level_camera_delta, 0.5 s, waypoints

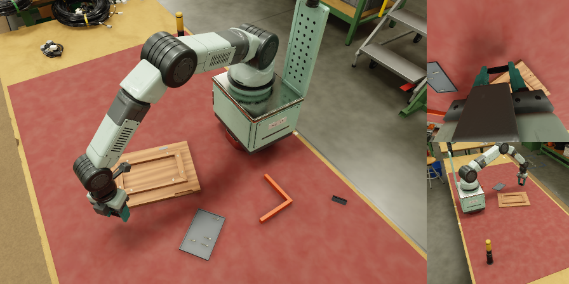R -294 846 452, 2 100 3, -95 1 32, 45. Camera 1690, -1 76 65, 100 1 0

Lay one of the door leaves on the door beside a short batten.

R446510575501581497490
